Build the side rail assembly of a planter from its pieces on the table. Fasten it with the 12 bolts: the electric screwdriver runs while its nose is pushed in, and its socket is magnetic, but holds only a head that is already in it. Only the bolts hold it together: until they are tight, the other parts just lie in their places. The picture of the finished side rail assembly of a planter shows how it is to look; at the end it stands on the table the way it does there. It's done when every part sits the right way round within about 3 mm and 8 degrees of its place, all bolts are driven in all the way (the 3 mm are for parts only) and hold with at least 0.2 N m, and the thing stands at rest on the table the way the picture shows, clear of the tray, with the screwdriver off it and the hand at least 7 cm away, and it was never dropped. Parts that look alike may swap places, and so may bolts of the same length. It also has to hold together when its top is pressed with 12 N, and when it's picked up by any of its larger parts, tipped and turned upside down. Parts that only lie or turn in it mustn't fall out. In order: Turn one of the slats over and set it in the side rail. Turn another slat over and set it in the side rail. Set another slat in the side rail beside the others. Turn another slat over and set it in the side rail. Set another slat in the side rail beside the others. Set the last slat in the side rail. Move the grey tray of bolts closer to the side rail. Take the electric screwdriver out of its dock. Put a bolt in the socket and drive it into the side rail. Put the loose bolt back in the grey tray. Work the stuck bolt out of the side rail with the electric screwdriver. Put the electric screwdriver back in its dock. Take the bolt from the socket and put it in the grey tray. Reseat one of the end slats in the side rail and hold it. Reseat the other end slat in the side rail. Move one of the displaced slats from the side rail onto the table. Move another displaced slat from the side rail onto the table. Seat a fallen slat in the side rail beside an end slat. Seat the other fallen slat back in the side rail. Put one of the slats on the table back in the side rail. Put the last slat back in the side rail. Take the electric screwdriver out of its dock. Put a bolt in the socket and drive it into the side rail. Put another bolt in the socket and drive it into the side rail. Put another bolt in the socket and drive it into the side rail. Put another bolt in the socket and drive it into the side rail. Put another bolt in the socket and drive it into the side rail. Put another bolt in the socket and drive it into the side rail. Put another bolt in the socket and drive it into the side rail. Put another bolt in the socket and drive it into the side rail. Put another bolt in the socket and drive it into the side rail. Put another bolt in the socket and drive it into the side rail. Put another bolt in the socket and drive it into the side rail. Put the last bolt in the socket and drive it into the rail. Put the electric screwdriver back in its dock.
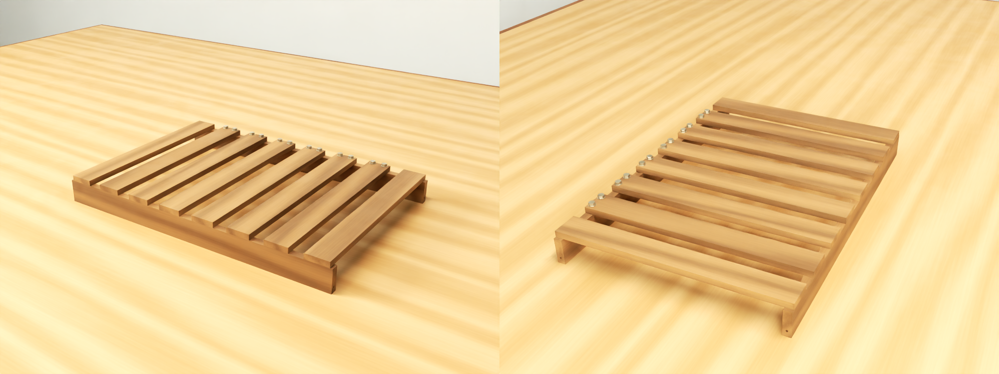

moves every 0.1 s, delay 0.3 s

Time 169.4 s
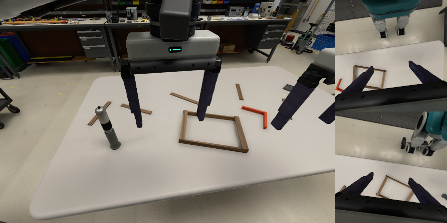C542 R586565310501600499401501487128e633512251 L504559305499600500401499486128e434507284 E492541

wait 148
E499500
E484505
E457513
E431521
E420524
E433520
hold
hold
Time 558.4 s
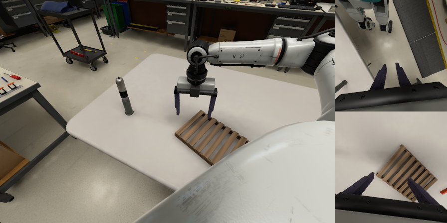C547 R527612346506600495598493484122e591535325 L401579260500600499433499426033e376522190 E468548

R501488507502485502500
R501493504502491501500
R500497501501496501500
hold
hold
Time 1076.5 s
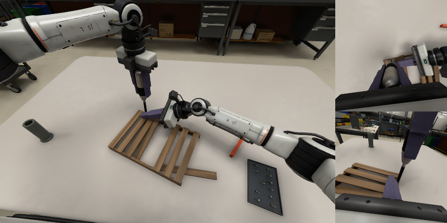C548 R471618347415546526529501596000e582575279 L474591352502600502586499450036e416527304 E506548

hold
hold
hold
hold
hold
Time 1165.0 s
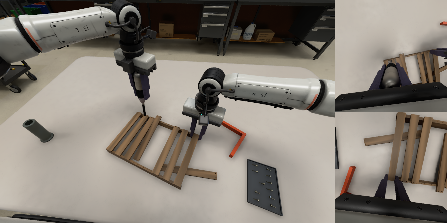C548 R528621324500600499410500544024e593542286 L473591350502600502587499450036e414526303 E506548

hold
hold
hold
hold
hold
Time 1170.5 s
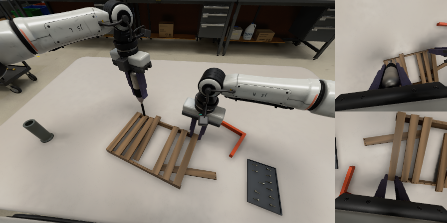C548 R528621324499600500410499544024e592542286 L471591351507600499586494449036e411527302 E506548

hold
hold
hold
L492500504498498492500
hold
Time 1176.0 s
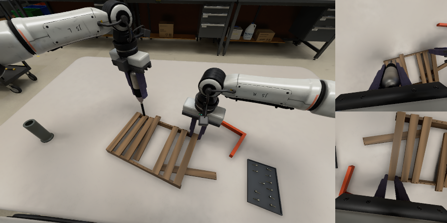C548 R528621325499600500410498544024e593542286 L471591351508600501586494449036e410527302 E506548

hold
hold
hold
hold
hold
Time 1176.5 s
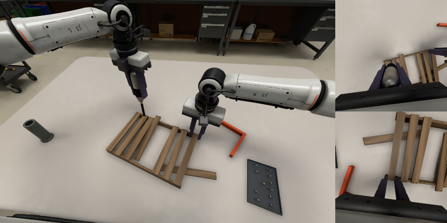C548 R528621325499600500410499544024e593542286 L471591351507600501586494449036e410527302 E506548

hold
hold
R507516496 L491499504497498492500
R508518495 L489499505496499490500
R509518494 L488499506
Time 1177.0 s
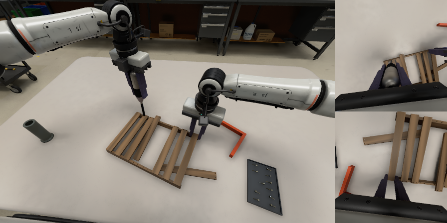C548 R528621325499600500410499544024e593542286 L471591351508600501586494449036e410527302 E506548

L488499506496498490500
hold
L488499505
hold
L488499505496497491500
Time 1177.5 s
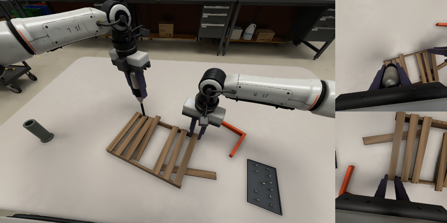C548 R527621325498600501410498544024e593542286 L471591351509600500585493448036e410528302 E506548

hold
hold
hold
hold
R509519494
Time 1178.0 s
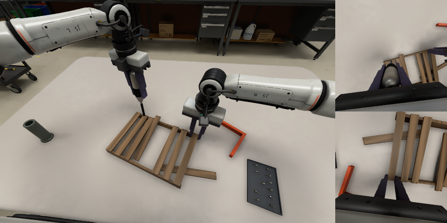C548 R527621325498600501410498544024e593542286 L471591351509600500585493448036e409528302 E506548

hold
hold
hold
L488500505496498492500
L488499505
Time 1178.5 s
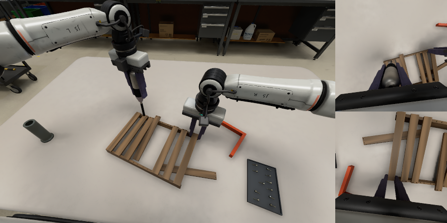C548 R527621325498600501410497544024e593542286 L471591352509600500585493448036e409528302 E506548

hold
hold
hold
hold
hold
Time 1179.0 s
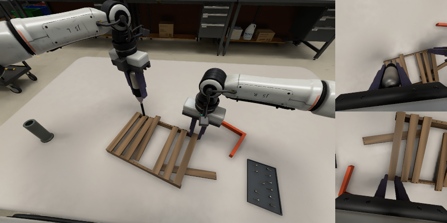C548 R527621325498600501410497544024e593542286 L471591352509600500585493448036e410528302 E506548

hold
hold
hold
hold
hold
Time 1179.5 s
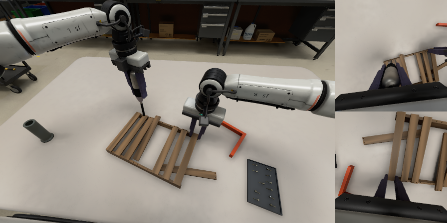C548 R527621325498600501410497544024e593542286 L471591352509600500585493448036e410528302 E506548

hold
hold
hold
hold
hold
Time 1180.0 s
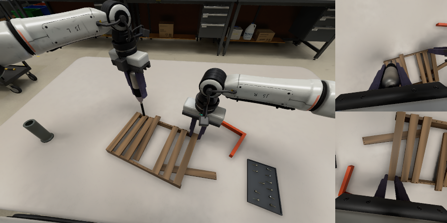C548 R527621325498600501410497544024e593542286 L471591352509600500585493448036e410528302 E506548

hold
hold
hold
hold
hold
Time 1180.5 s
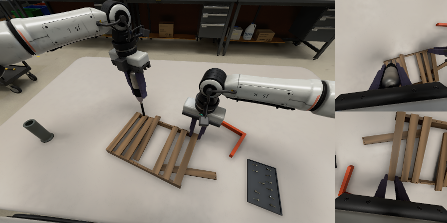C548 R527621325498600501410497544024e593542286 L471591352509600500585493448036e410528302 E506548

hold
hold
hold
hold
hold
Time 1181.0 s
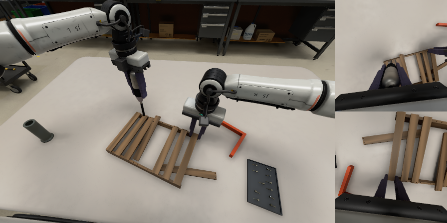C548 R527621325498600501410497544024e593542286 L471591352509600500585493448036e410528302 E506548

R510519493 L486499505495497491500
R511520492 L484500507494497490500
R512521492 L483500507
L483500507495497490500
hold
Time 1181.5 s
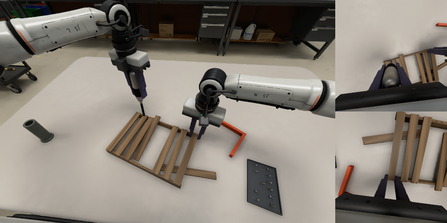C548 R527621325498600501410497544024e593542286 L471591352509600500585492448036e409528302 E506548

hold
hold
hold
hold
hold
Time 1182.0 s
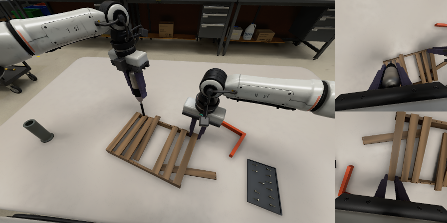C548 R527621325497600502410496544024e593542286 L471591352510599499585491448037e409528302 E506548

hold
hold
hold
hold
hold
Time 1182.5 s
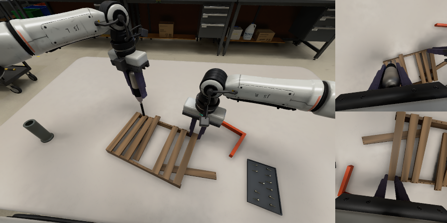C548 R527621325497600502410496544024e593542285 L471591352510599499585491448037e409528302 E506548

hold
hold
hold
hold
hold
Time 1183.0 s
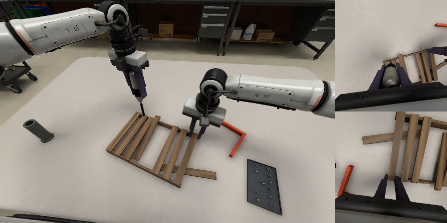C548 R527621325497600502410496543024e593542285 L471591352510599499585491448037e409528302 E506548

hold
hold
hold
hold
hold
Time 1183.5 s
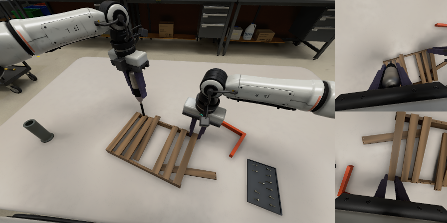C548 R527621325497600502410496543024e593542285 L470591352510599499585491448037e409528302 E506548

hold
hold
hold
hold
hold
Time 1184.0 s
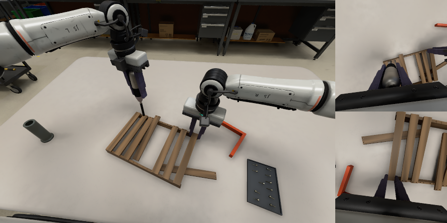C548 R527621325497600502410496543024e593542285 L470591352510599499585491448037e409528302 E506548

hold
hold
hold
hold
hold
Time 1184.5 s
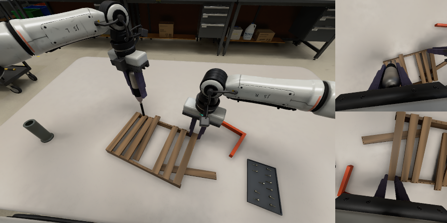C548 R527621325496600502410496543024e593542285 L470591352510599499585491448037e409528302 E506548

hold
hold
hold
hold
hold
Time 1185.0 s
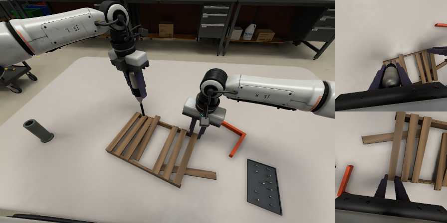C548 R527621325496600502410496543024e593542285 L470591352510599499585491448037e409528302 E506548

hold
hold
hold
hold
hold
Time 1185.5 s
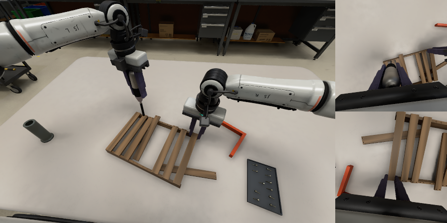C548 R527621325496600502410496543024e593542285 L470591352510599499585491448037e409528302 E506548

hold
hold
hold
hold
hold
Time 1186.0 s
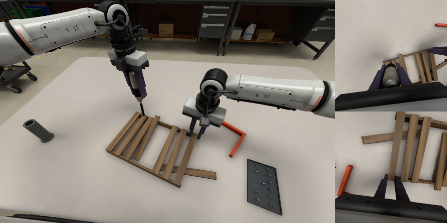C548 R527621325496600502410496543024e593542285 L470591352510599499585491448037e409528302 E506548

hold
hold
hold
hold
hold
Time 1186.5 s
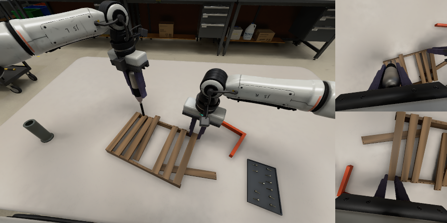C548 R527621325496600502410496543024e594542285 L470591352511599499585490448038e409528302 E506548

hold
hold
hold
hold
hold
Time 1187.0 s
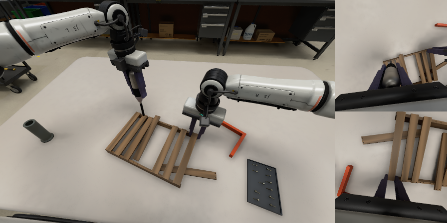C548 R527621325496600502410495543024e594542285 L470591352510599499585491448038e409528302 E506548

hold
hold
hold
hold
hold
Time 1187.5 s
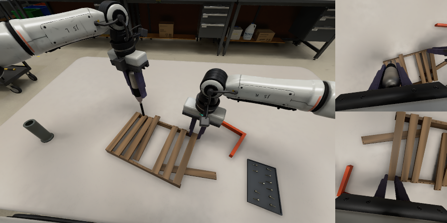C548 R527621325496600503410495543024e594542285 L470591352510599499585490448038e409528302 E506548

hold
hold
hold
hold
hold
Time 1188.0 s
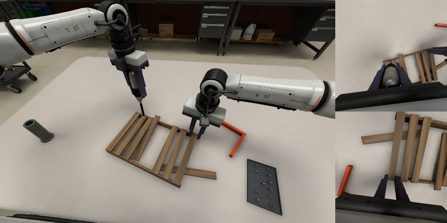C548 R527621325496600503410495543024e594542285 L470591352511599499585490448038e409528302 E506548

R513520491 L487499505497497493500
R512520491 L489499504497497494500
R511519491 L491500504497498494500
R510518492 L492500503498498495500
R510517492 L494500502498498496500
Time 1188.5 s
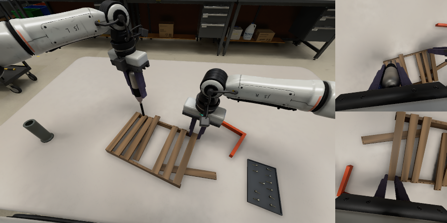C548 R527621325496600502410496543024e594542285 L470591352509600500585492448037e409528302 E506548

R509516492 L496500501498498496500
R508515493 L497500501498498497500
R508514493 L499500500499499498500
R507513493 L500500499499499499500
R506513494 L502500498500499499500
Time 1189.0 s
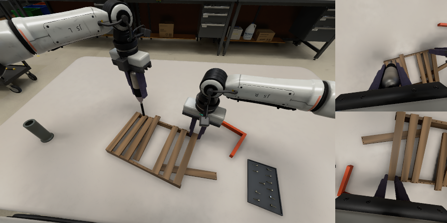C548 R527621325497600502410496544024e594542285 L471591351507600501586494449036e411527302 E506548

R505512494 L503500497500499500500
R505511494 L504500497500500501500
R504511495 L505500497500500501500
R504510495 L504500497
hold
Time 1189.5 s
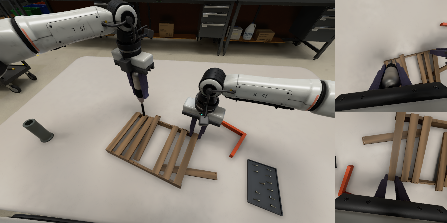C548 R528621325498600501410498544024e593542285 L472591351504600503586498450036e412526302 E506548

hold
hold
hold
hold
hold
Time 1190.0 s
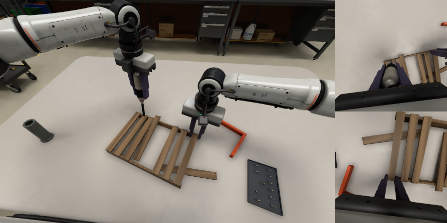C548 R528621325499600501410499544024e593542285 L473591350502600503587500450036e413526302 E506548

hold
hold
hold
hold
hold
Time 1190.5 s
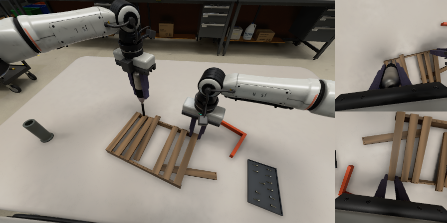C548 R528621325499600500410499544024e593542286 L473591350502600503587500450036e413526302 E506548

hold
hold
hold
hold
hold
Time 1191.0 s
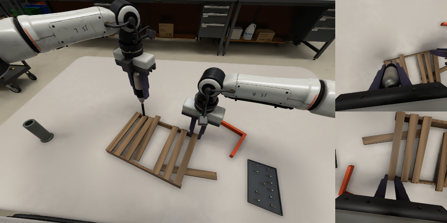C548 R528621325499600500410499544024e593542286 L473591350502600503587500450036e413526302 E506548

hold
hold
hold
hold
hold
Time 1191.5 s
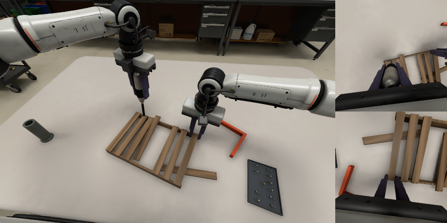C548 R528621325499600500410499544024e593542286 L473591350502600503587500450036e413526302 E506548

hold
hold
hold
hold
hold
